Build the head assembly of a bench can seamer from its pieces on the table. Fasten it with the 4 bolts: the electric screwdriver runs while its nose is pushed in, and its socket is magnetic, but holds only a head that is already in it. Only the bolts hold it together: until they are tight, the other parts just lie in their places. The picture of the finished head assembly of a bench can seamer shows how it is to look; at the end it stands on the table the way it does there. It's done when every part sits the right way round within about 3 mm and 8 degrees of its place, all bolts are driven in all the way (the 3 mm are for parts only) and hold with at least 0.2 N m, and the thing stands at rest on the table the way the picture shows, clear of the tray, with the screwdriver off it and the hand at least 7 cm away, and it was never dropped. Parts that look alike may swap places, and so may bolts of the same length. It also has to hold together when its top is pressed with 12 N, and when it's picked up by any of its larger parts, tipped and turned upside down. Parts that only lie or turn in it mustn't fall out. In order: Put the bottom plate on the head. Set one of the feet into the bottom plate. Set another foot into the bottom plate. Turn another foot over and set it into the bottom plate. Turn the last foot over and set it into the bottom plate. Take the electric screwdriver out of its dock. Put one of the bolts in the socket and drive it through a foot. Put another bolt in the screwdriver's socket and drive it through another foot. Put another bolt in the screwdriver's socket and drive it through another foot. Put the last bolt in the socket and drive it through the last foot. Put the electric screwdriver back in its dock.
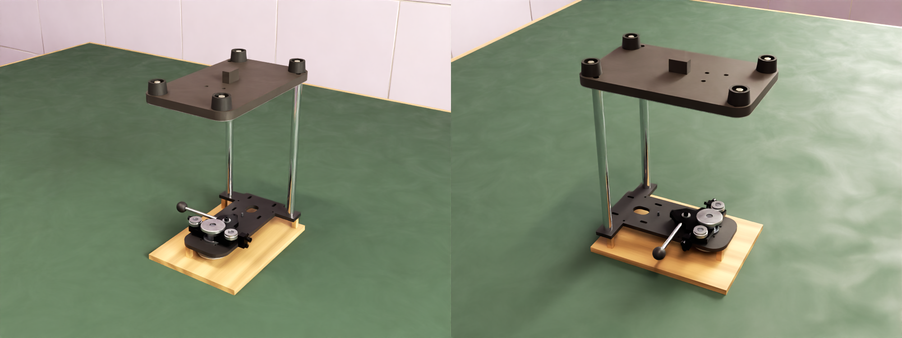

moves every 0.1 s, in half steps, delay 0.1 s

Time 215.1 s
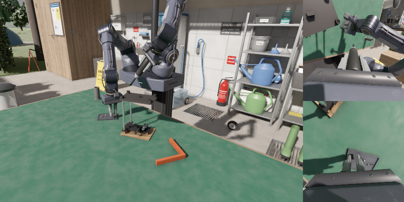C522 R448623487500600500416500446014e434509542 L491551485451576543443435550033e534460522

R499520504
R498512502
R496508501498500500488
hold
hold
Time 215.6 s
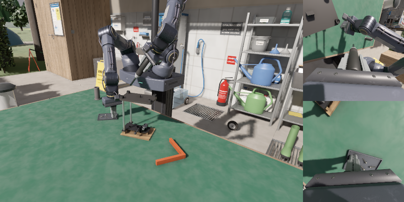C522 R448626488501600500416500446001e434512541 L491551485451576543443435550033e534460522

hold
hold
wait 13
R499494506502506498500
R500476510505516495500
R497460515508532490500
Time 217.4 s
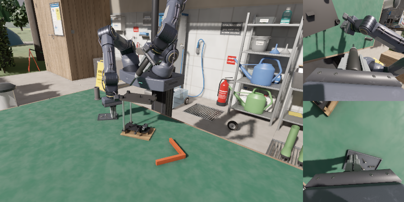C522 R448625488501600501414501449002e434512541 L491551485451576543443435550033e534460522

R496458519513548485500
R495464524514558481500
R495468524516562480500
R494470528516562480500
R492474530516564480500
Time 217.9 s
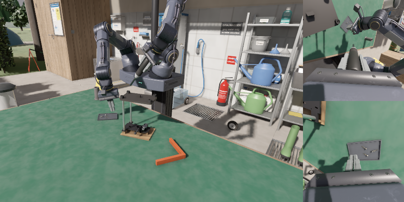C522 R447617492516598508402516488002e428507545 L491551485451576543443435550033e534460522

R490476531516562480500
R490478531516562480500
R490480533516562480500
R490484533516562480500
R490486531516562480500 L491486506
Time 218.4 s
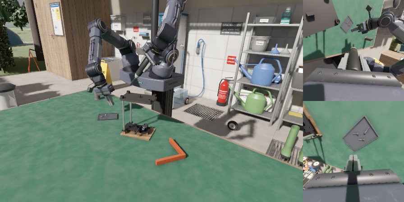C522 R445611500539592506419531550002e417503552 L491551485451576543443435550033e534460522

R486486530516562480500 L477468509
R486486530514560481500 L455458518
R486486530514562481500 L430464529
R486486530516562480500 L412480537
R485486528516564480500 L405494542
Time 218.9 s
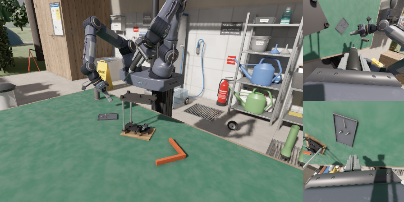C522 R442608507553584494459532586002e407499561 L482545487452577542443436551033e536459525

R483486528516562480500 L407512542e453500498
R483486528517560482500 L414532538
R481486526516560480500 L427552531500500502500
R483484526516562480500 L448570523
R485482526515560483500 L470572512
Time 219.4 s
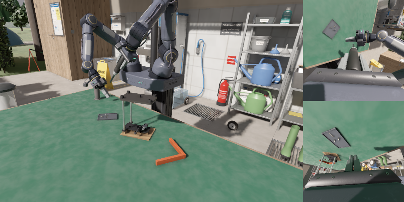C522 R437604514558576472523517596002e398495573 L457553498451576543443435551033e524459524

R489480525515558483500 L489562504
R490478520513552485500 L498542500
R497474513510538488500 L502516500
R502476508507524493500
L504498501
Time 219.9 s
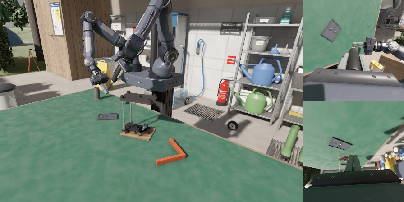C522 R434598519552573456564501577002e394490585 L454564498451576543443435550033e514463518

R502496502500502500500
hold
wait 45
R500498500
R499496494
R498492490
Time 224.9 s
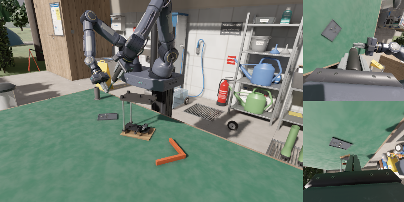C522 R434598519551573455566500575002e394489587 L455564498451576543443435550033e514463518

R502490489
R505490493
R505490495
hold
R502494500
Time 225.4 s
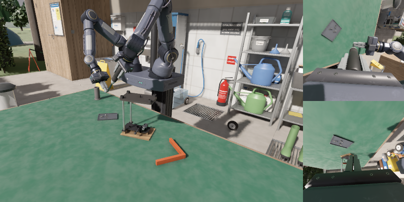C522 R435595516551573455566500575002e396488585 L455564498451576543443435550033e514463518

R502496500
R502496500
L500498502
hold
hold
hold
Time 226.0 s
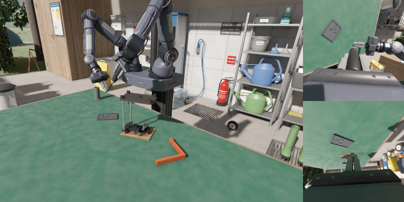C522 R435595516551573455566500575002e397487585 L455564498451576543443435550033e514463518

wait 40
R502496502
R506492499
R507488494
R507490494
R505492497
hold
hold
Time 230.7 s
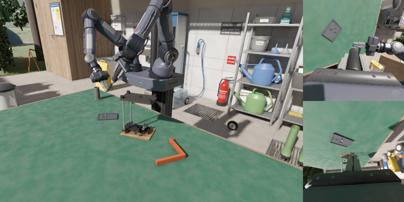C522 R435594515551574455566500575001e398486585 L455564498451576543443435550033e515463518

R502498502
R503500504
R503500504
hold
L499500504500500500500
hold
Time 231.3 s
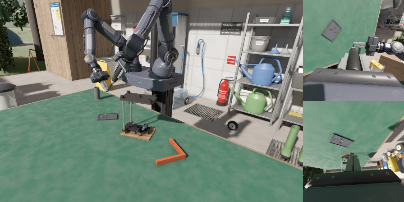C522 R435595516551573455566500575001e397487585 L455564498451576543443435551033e514463518

L500498502
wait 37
R500498502500500500514
R502500502500500500510
L500498502
hold
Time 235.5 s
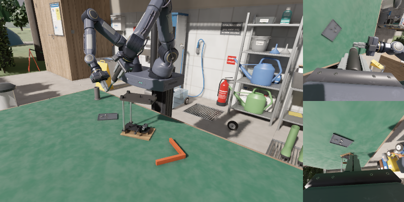C522 R435594516551573455566500575001e397487585 L455564498452576543443435551033e514463518

hold
R498500502
R495500505
R492496510
R490490512
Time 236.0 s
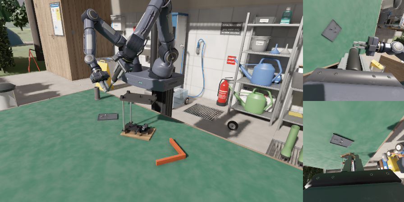C522 R435595516551573455566500575011e397487585 L455564498452576543443435551033e514463518

R492490512
hold
hold
hold
hold
hold
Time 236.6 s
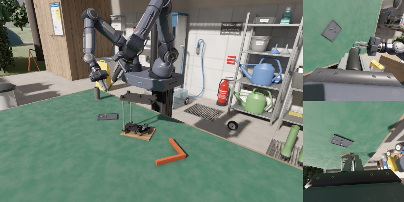C522 R433593518551573455566500575011e397486587 L455564498452576543443435551033e514463518

hold
hold
hold
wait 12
R498496498500498502500 L505488493498500498500
R490492492500490508500 L514472477495500495500
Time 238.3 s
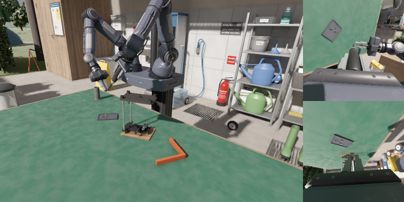C522 R433593518551573455566500575011e397486587 L455564498452576543443435551033e514463518

R490494480501476516500 L521454455489500488500
R494508462504462528500 L527440435484500481500e505488524
R502524451505452536500 L527434425479500476500
R505532444506446540500 L526430419476500474500
R505534444506446540500 L524432419476500474500
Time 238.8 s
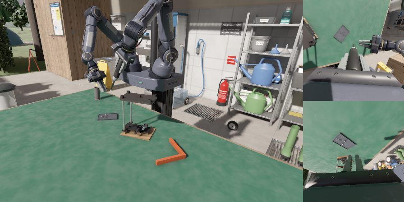C522 R432595510547583469544508589011e407484575 L460553486463586534435450557033e516460523

R504534448506446540500 L524434417479500476500
R502536453506446540500 L522436418479500476500
R500538453504444540500 L523436414476500474500
R501542455504446540500 L523440416476500474500
R498546460504448540500 L523446414477500476500
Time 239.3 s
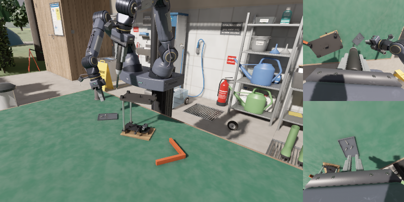C522 R432605497524597492493510599011e427491554 L466536464484598515427478565033e510461523

R499548467505454534500 L521460424481500479500e454526475
R498544482502468522500 L515484446487500486500
R499534494501482514500 L508498470493500493500
R500514500 L504502489
R500502502
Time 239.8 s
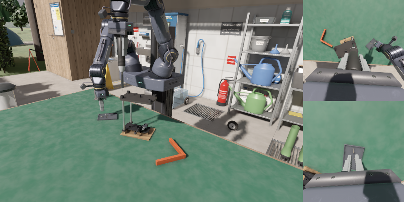C522 R432616489501600501458500591011e440502544 L470529446500600501425499566033e502466518

hold
L499496504
hold
hold
hold
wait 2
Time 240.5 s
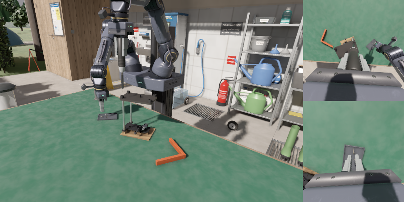C522 R432617489500600500458500591011e441502544 L471530446499600501425499566033e502466518

hold
hold
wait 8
L499496504500500498500
hold
hold
